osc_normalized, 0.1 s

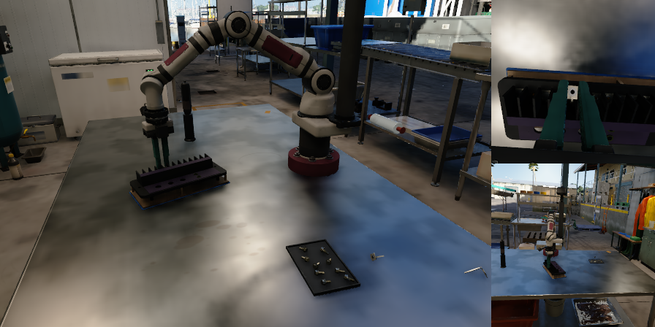R 493 -35 65, 0 -3 -100, -96 -28 1, 13. Camera 518 965 480, -25 -88 -40, -96 29 -2

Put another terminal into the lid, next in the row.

[0.001, 0.002, -0.002, 0.000, 0.000, 0.000, 0.74]
